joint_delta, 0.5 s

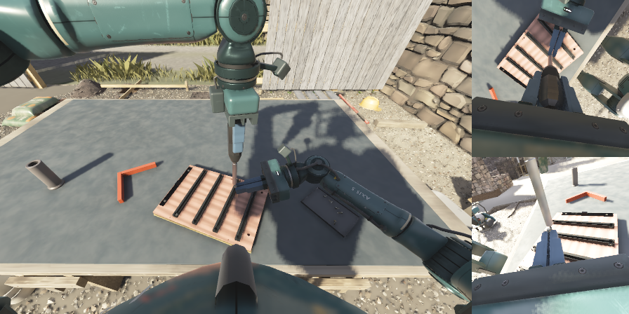R joints 35 38 -49 99 -59 57 -75, 407 -10 114, -14 97 -21, 99 14 -1, 2. L joints 115 15 -94 94 114 -91 0, 407 1 276, 1 1 -100, -98 -21 -1, 30. Torso joints 330. Base. Head 0 43. Camera 112 0 503, 73 0 -68, 0 -100 0

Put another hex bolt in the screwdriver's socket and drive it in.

R500499501501503499499498 L494503501503503507498470 B500500500 E499500
